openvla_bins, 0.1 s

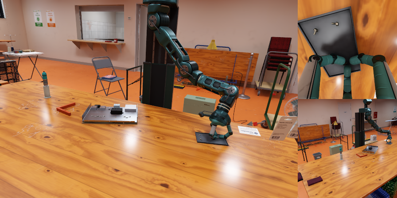R 351 201 954, 0 93 38, 77 -24 59, 14, tips 0 -15 136, 13 8 136, -14 8 136. Base. Camera 494, 5 -94 -34

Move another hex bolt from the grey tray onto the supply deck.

128 128 128 128 128 128 22 128 130 128 126 127 128 129 127 128 128 128 128
